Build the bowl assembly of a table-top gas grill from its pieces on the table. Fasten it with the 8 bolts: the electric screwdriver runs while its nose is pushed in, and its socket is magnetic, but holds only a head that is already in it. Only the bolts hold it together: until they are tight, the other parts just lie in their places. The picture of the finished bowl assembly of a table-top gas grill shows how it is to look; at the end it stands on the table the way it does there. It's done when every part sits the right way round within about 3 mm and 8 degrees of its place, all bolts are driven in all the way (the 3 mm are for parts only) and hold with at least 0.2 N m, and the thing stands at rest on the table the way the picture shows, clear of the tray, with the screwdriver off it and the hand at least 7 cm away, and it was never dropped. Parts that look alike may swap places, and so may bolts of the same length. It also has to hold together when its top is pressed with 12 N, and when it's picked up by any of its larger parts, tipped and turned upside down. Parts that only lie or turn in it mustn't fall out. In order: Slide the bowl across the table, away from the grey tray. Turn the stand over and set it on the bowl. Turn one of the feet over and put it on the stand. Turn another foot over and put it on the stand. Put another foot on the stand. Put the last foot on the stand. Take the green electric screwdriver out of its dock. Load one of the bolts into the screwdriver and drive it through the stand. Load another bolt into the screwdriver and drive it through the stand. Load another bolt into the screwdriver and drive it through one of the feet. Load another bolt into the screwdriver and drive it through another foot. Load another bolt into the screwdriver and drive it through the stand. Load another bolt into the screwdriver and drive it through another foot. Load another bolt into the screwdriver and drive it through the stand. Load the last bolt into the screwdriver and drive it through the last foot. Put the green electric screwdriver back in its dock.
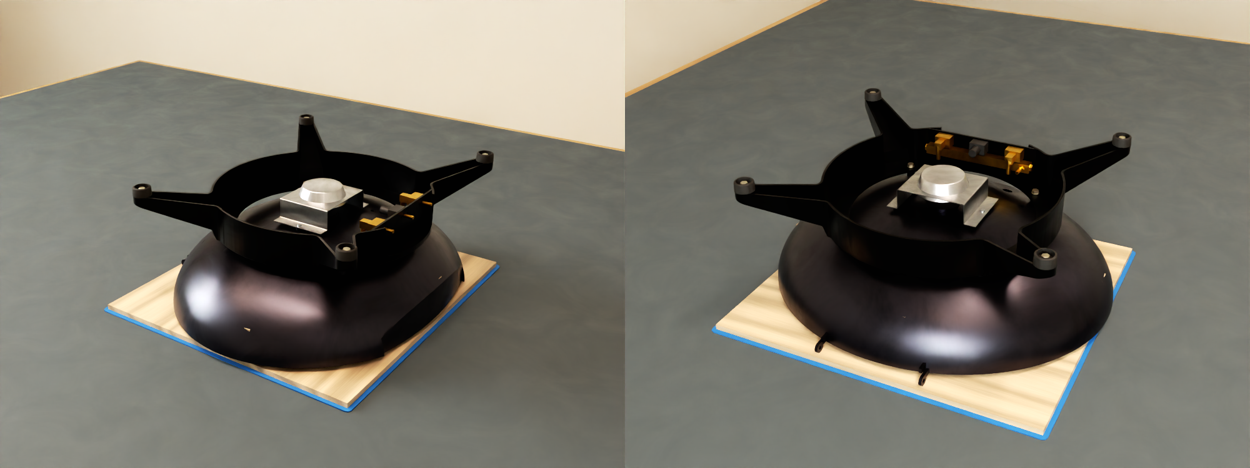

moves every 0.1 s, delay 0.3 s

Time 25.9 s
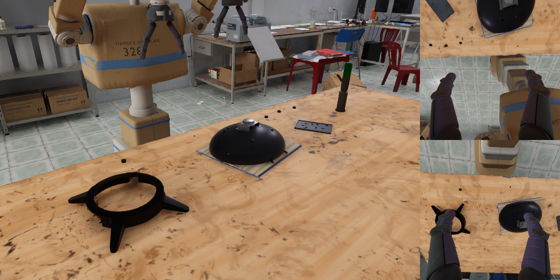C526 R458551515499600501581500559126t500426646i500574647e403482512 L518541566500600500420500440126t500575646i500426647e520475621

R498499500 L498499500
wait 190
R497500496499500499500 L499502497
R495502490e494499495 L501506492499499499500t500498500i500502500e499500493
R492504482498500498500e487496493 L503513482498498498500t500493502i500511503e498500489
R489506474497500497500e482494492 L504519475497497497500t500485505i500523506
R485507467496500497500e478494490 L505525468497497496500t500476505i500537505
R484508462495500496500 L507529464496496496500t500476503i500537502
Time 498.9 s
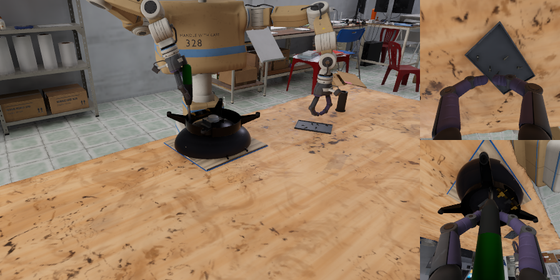C526 R477590523536593492515502599026t500479645i500521646e403506549 L614626561501600500412501452006t500512630i500489631e614529608

hold
hold
hold
hold
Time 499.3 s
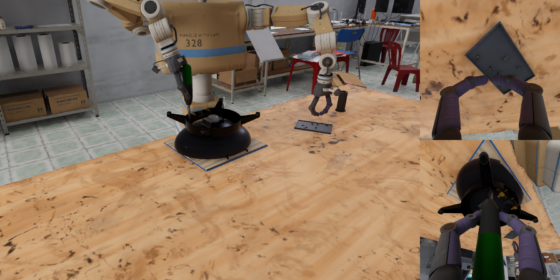C526 R477590523536593492515502599026t500479645i500521646e403506549 L614626561501600500412501452006t500512630i500489631e614529608

hold
hold
hold
hold
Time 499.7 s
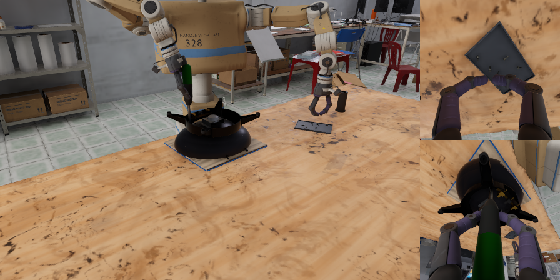C526 R477590523536593492515502599026t500479645i500521646e403506549 L614626561501600500412501452006t500512630i500489631e614529608

hold
hold
hold
hold
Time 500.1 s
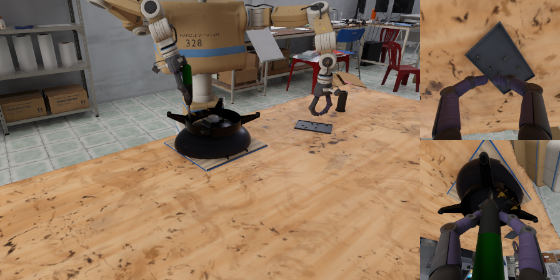C526 R477590523536593492515502599026t500479645i500521646e403506549 L614626561501600500412501452006t500512630i500489631e614529608

hold
hold
hold
hold
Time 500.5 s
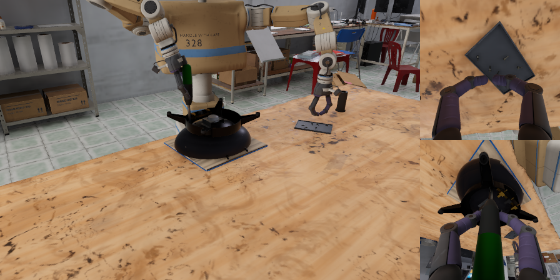C526 R477590523536593492515502599026t500479645i500521646e403506549 L614626561501600500412501452006t500512630i500489631e614529608

hold
hold
hold
hold
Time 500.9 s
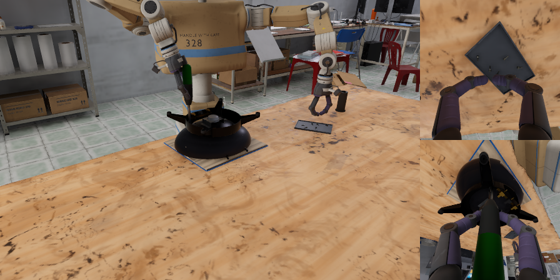C526 R477590523536593492515502599026t500479645i500521646e403506549 L614626561501600500412501452006t500512630i500489631e614529608

hold
hold
hold
hold
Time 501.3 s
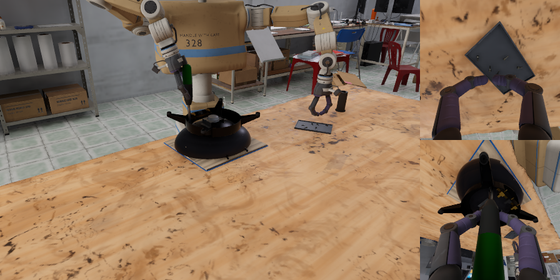C526 R477590523536593492515502599026t500479645i500521646e403506549 L614626561501600500412501452006t500512630i500489631e614529608

hold
hold
hold
hold
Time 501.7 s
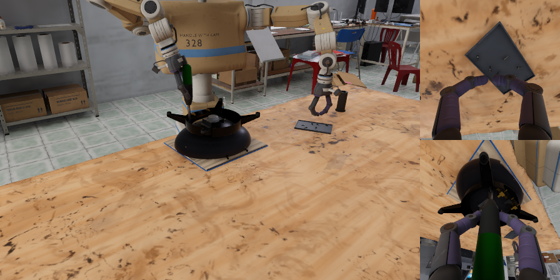C526 R477590523536593492515502599026t500479645i500521646e403506549 L614626561501600500412501452006t500512630i500489631e614529608

hold
hold
hold
hold
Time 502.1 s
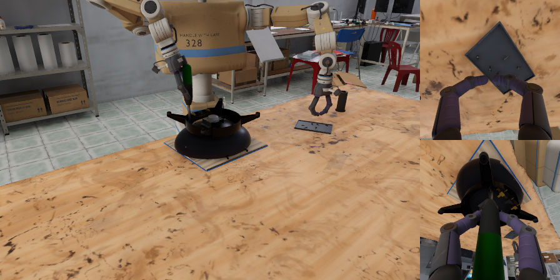C526 R477590523536593492515502599026t500479645i500521646e403506549 L614626561501600500412501452006t500512630i500489631e614529608

hold
hold
hold
hold
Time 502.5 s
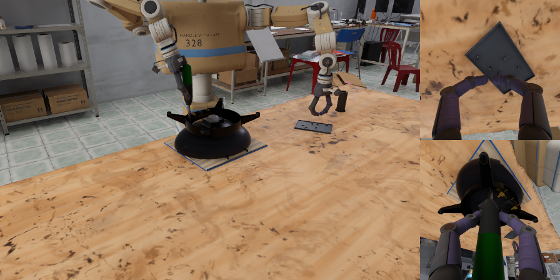C526 R477590523536593492515502599026t500479645i500521646e403506549 L614626561501600500412501452006t500512630i500489631e614529608

hold
hold
hold
hold
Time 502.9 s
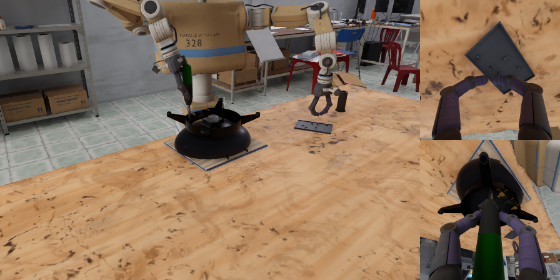C526 R477590523536593492515502599026t500479645i500521646e403506549 L614626561501600500412501452006t500512630i500489631e614529608

hold
hold
hold
hold
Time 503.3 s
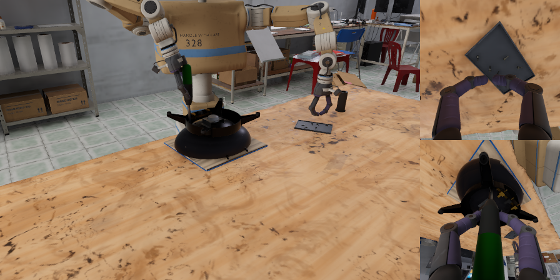C526 R477590523536593492515502599026t500479645i500521646e403506549 L614626561501600500412501452006t500512630i500489631e614529608

hold
L499499501
R497501501 L499503501
R498500501 L499509501
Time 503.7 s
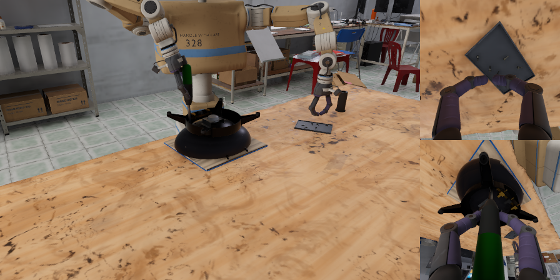C526 R477590523536593492515502599026t500479645i500521646e403506549 L614626561501600500412501452006t500512630i500489631e614529608

R500500501 L500515501
R502499501 L500518501
R502498501 L500518500
R501496501 L500515500
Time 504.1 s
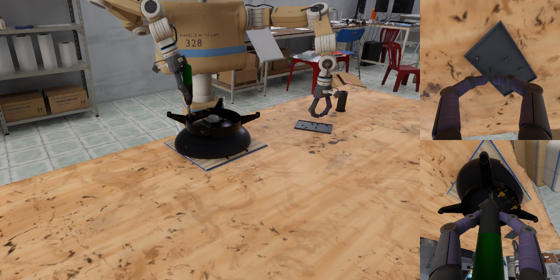C526 R477589523536593493515502599026t500479645i500521646e403506549 L614629561501600500412501452006t500512630i500489631e614530608

R500491501 L500510501
R500484501 L500506502
R500473501 L499503502
R500466501 L499501502
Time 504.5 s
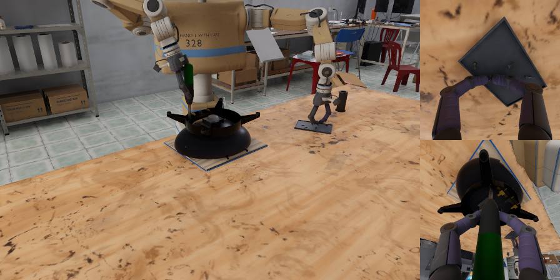C526 R478589523534594493516502599026t500479645i500521646e405505549 L615637561500600501412501452006t500512630i500489631e612535606

R500461501
R499463502e503482511
R500468502 Li500499501
R500476501
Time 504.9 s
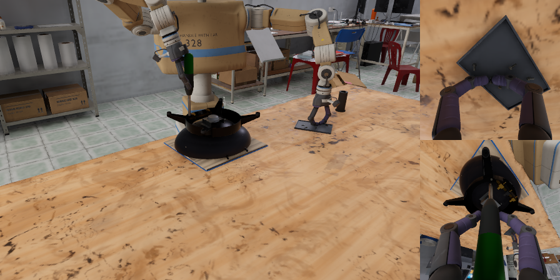C526 R478578523534594493516502599026t500479645i500521646e404501551 L615638561501600500412501452005t500512630i500490630e612537606

R500486501
hold
Li500498502
hold
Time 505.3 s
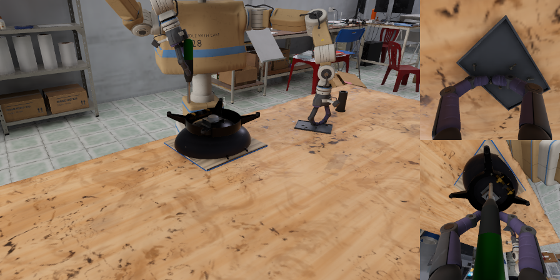C526 R478567523534594493516502599026t500479645i500521646e405495555 L615638561501600500412501452005t500512630i500490630e612537606

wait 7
Lt500500501i500497503
hold
hold
hold
Lt500495500i500504501
Li500505500
Lt500495500i500505500
Lt500499499i500502499
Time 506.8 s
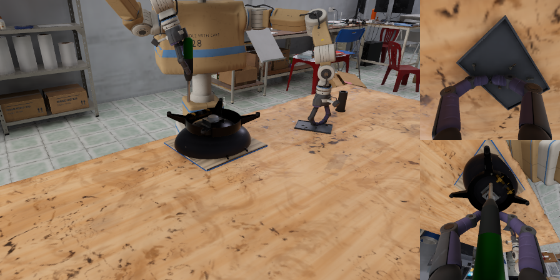C526 R478567523534594493516502599026t500479645i500521646e405494556 L615638561501600500412501452005t500511630i500489631e612537606

Lt500498498i500505497
hold
Lt500497498i500506497
Lt500496498
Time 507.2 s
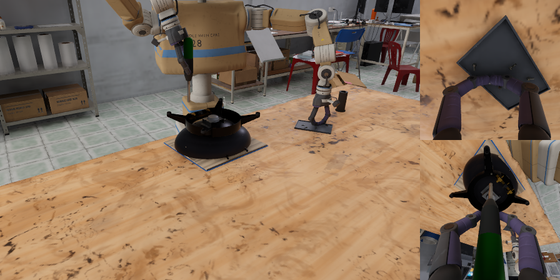C526 R478567523534594493516502599026t500479645i500521646e405494556 L615638561501600500412501452000t500507630i500493631e612537606

Li500507497
Lt500495497i500508496
hold
Li500509495
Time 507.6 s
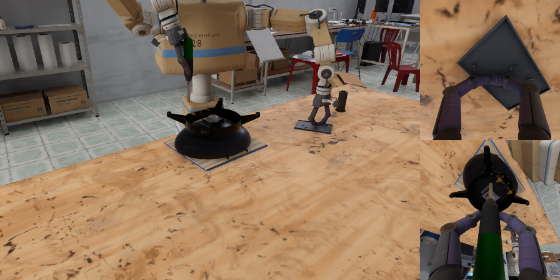C526 R478567523534594493516502599026t500479645i500521646e405494556 L615638561501600500412501452000t500507630i500493630e612537606

Lt500494496i500510494
Lt500493496i500511494
hold
hold
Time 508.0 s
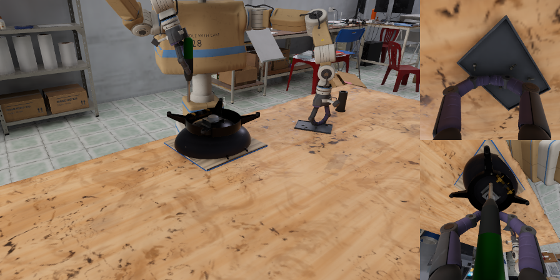C526 R478567523534594493516502599026t500479645i500521646e405494556 L615638561501600500412501452000t500507630i500493630e612537606

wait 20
R500497502
R504497504500501500500 L499500501
R510496508500503500500 L499498501
R518495514500504500500 L499494501
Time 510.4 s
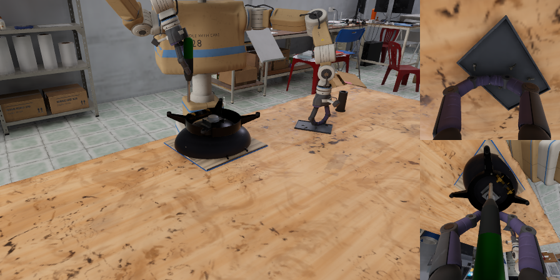C526 R478567523534594493516502599026t500479645i500521646e405494556 L615638561501600500412501452000t500507630i500493630e612537606

R525494519500505500500 L498490501500500501500
R531493525500507500500 L494485501500498503500
R534492527500508500500e530490503 L487482500502495506500
R535491529500508499500 L478481499504492511500
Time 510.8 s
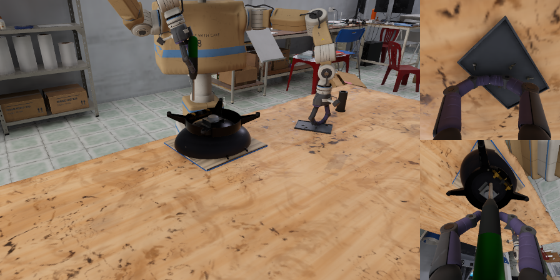C526 R482566525534594492519502598026t500479645i500521646e407493556 L615637561501600500412501452000t500506630i500493631e612536606

R536491528500508499500 L469483498505489516500
R535493527500507500500 L463486497506486520500
R536492527500508500500 L460487498507484522500
R536492527500508500500 L458487498507483523500
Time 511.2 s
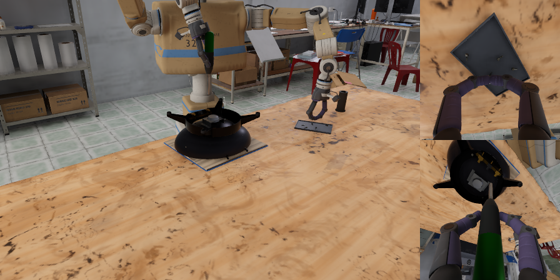C526 R498564537533594488531502595026t500479645i500521646e419490557 L608630560489599503417493445000t500506630i500494631e612533606

R535492526501507499500e539494516 L458487499507484523500
R532493524501507499500i500462479 L457486498507484523500
R526493520500506499500 L458487498507483523500
R517495514500504500500 L458488499507483523500t500494495
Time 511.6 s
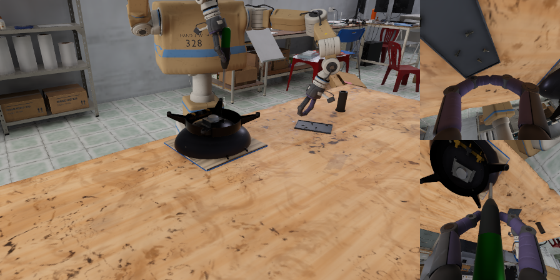C526 R512562546531594485540502592026t500479645i500521646e435487560 L594626559463593506433478429000t500506630i500494631e611536604

R510497509500502500500 L457489500507483523500
L455489500507483523500
L456490499506484523500
L455491498506483523500
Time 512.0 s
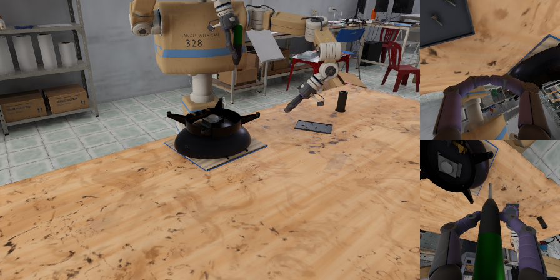C526 R523560554529594483547501588026t500479645i500521646e447485567 L576621558435576503460469414000t500506630i500494631e612543607

L456491498506483523500
L456490499506483524500
L455489500506482524500
L456489500507482523500
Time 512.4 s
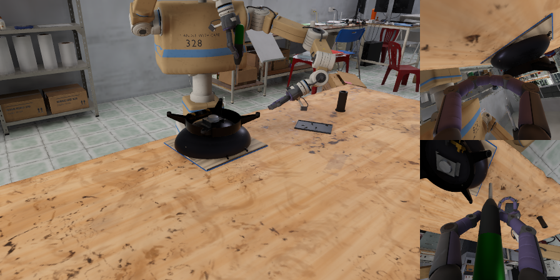C526 R524560554530594483548501588026t500479645i500521646e448485567 L558616556415552492491470405000t500507630i500494630e616555615

L456488500507483523500
L459486500506484521500
L464485499505485519500
L472484499503488515500
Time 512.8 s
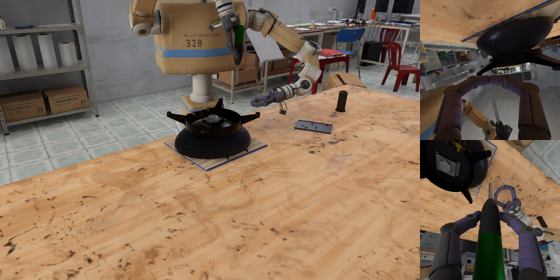C526 R524560554530594483548501588026t500479645i500521646e448485567 L538611555406522472525485404000t500507630i500494630e615572627

L481485500502492510500
L490487500
L495492500
L498495500
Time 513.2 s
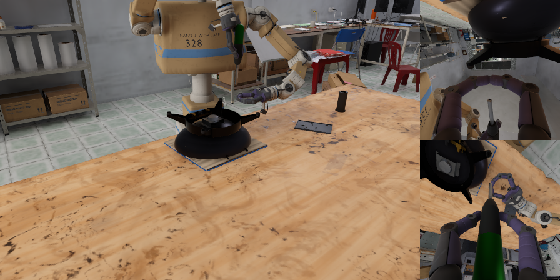C526 R524560554530594483548501588026t500479645i500521646e448485567 L525605555410502457543499410000t500507630i500494630e608585636

hold
hold
hold
hold
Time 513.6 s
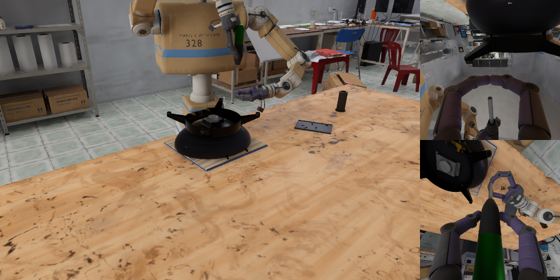C526 R524560554530594483548501588026t500479645i500521646e448485567 L524602554411501455545500411000t500507630i500494630e607586638

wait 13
R499500501
R501505501
R502511501
R502514500
R501514500
R500511501
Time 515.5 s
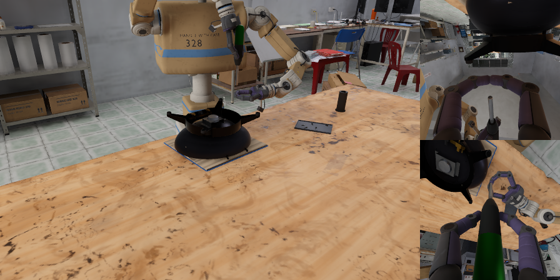C526 R525561554530594483548501588026t500479645i500521646e449486567 L524602554411500455545500411000t500507630i500494630e607586638

R499508501
R498505501
R498504501 L499498501
R498503501
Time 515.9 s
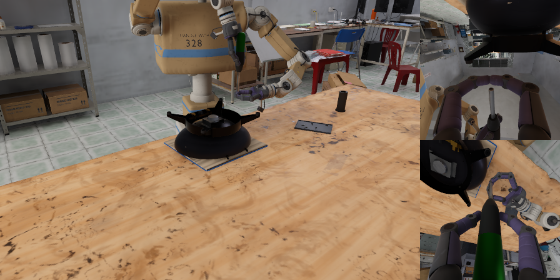C526 R526567554529594483548501588026t500479645i500521646e451489565 L524602554411500455545500411000t500507630i500494630e607586638

R498503501 Li500510493
R498503501
R498503501
hold
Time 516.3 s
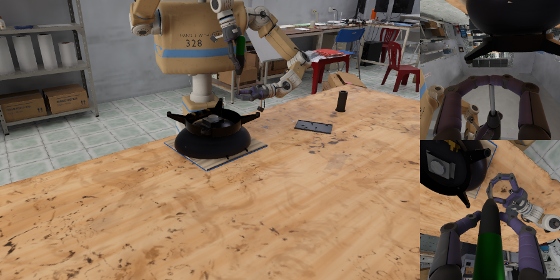C526 R526570554530594483548501588026t500479645i500521646e451491564 L524602554411501455545500411000t500507630i500494630e607586638

hold
hold
hold
hold
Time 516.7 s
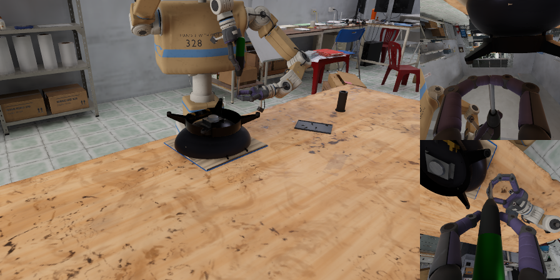C526 R526571554530594483548501588026t500479645i500521646e451491563 L524603554411501455545500411000t500507630i500494630e607586638

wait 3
R498499501
R498497501
R498497501500494500500
R498498501500486500500
R498498501500481500500
R497498500501480500500
R498498500501479500500
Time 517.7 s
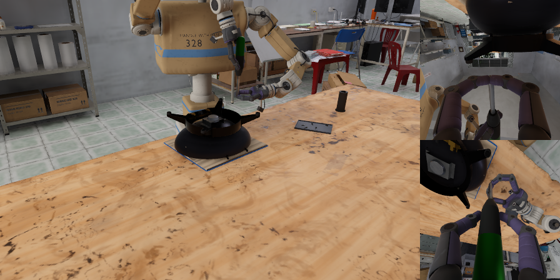C526 R526571554530594483545501589026t500479645i500521646e451491563 L524602554411500455545500411000t500507630i500494630e607586638

R499498500501479500500e495501496
R499498501500480500500
R500497501500480499500
R499497501500480499500
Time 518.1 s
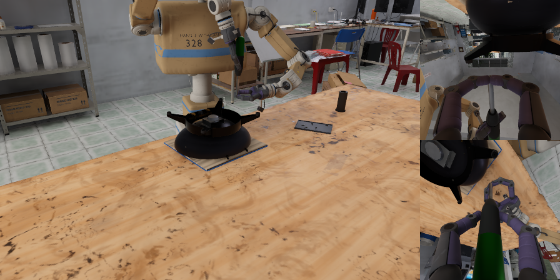C526 R526571554533594493519500598026t500479645i500521646e447492560 L524602554411500455545500411000t500507630i500494630e607586638

R499497501501480500500
R499497501501480500500
R498498501500480500500
R498498500500480499500
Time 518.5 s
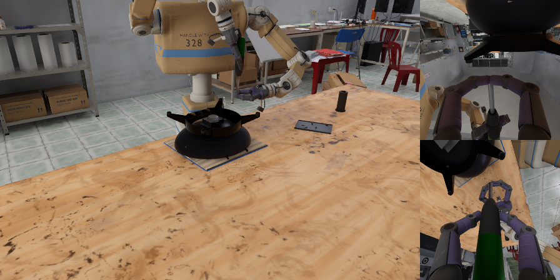C526 R526571555534594502494500600026t500479645i500521646e446493559 L524602554411500455545500411000t500507630i500494630e607586638

R497498500500480500500
R498497499500480500500
R499497499500481500500
R499498500500487500500
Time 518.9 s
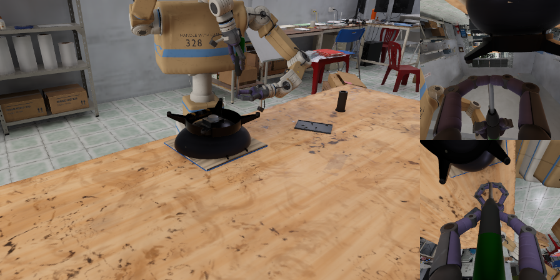C526 R526571555531594514462499593026t500479645i500521646e447493559 L524602554411500455545500411000t500507630i500494630e607586638

R499499501500494500500
hold
R498499501
hold
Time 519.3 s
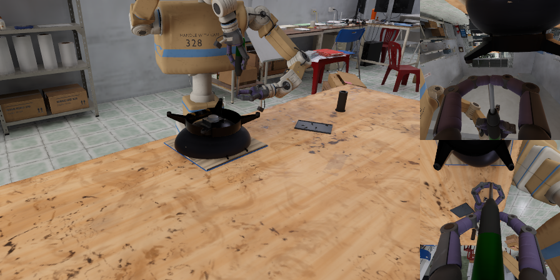C526 R526571555527594522441499580026t500479645i500521646e451494560 L524602554411501455545500411000t500507630i500494630e607586638

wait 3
R498497501
R499495501
hold
hold
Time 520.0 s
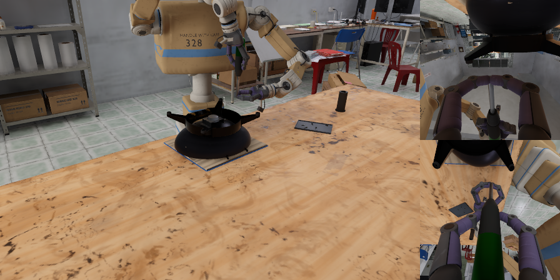C526 R526571555527594522440498580026t500479645i500521646e451494560 L524602554411500455545500411000t500507630i500494630e607586638

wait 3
Lt500494496i500510494
L498500501t500497498i500505497
Lt500501500i500499500
Lt500503500i500498500
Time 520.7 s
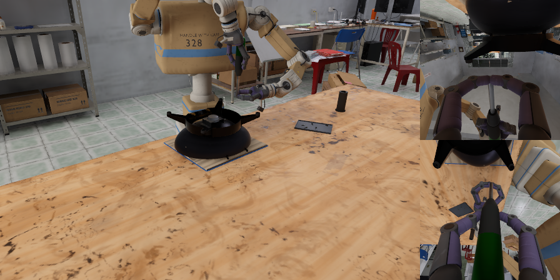C526 R526571555527594522440498580026t500479645i500521646e451494560 L524602554411500455545500411000t500507630i500494630e607586638

Lt500504500i500496500
hold
Lt500501500i500497500
hold
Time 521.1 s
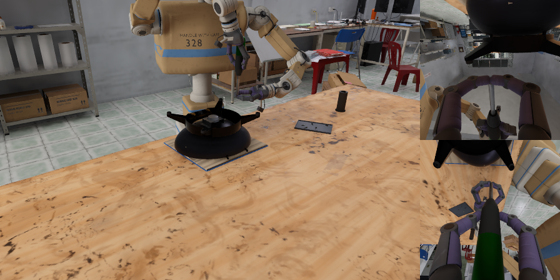C526 R526571555527594522440499580026t500479645i500521646e451494561 L523602554411501455545500411000t500509630i500493630e607586638

hold
R498496501 Lt500501500
R498495501
R499492501
R499490501
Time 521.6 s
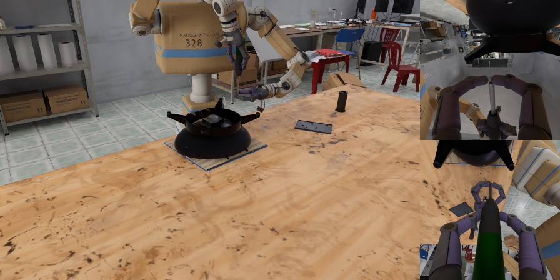C526 R526571555527594522440499580026t500479645i500521646e451494561 L523602554411500455545500411005t500511630i500490630e607586638

R499488501
R498488501
R498490501
hold
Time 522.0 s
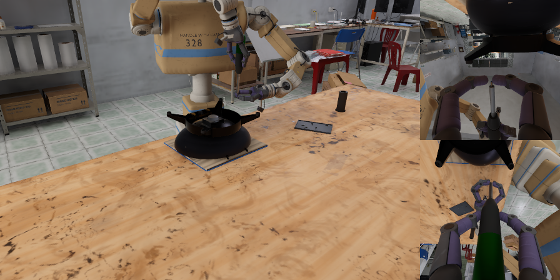C526 R526568555527594522440499580026t500479645i500521646e451493561 L523602554411500455545500411006t500512630i500489630e607586638

hold
hold
hold
hold
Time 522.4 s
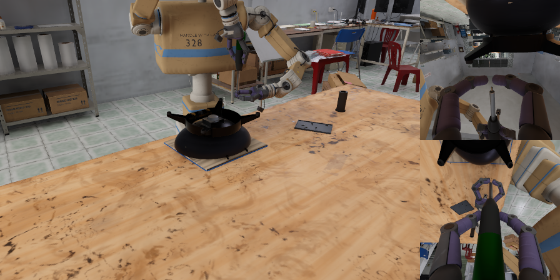C526 R526565555527594522440499580026t500479645i500521646e451492562 L523602554411500455545500411006t500512630i500489630e607586638

hold
hold
hold
hold
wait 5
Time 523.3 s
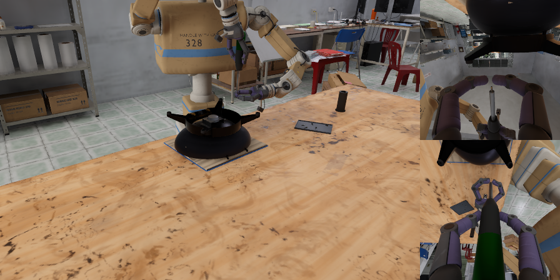C526 R526565555527594522440499580026t500479645i500521646e451492562 L523602554411500455545500411006t500512630i500489630e607586638

hold
hold
hold
hold
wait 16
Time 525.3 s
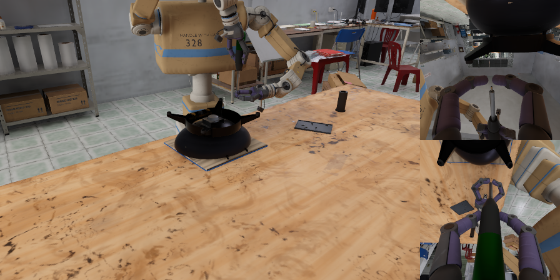C526 R526565555527594522440499580026t500479645i500521646e451492562 L523602554411500455545500411006t500512630i500489630e607586638

hold
hold
hold
hold
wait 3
